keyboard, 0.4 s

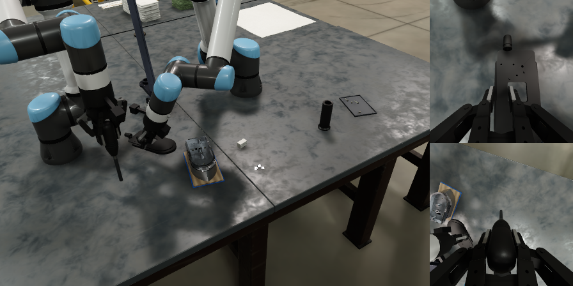R -304 550 753, -2 100 0, -72 -1 -70, 35. L -273 761 989, -40 89 22, 51 2 86, 24. Camera 865, -3 62 78, 100 5 0

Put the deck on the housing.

R> x35 L> d44 r35 s15 e24 l1 x24
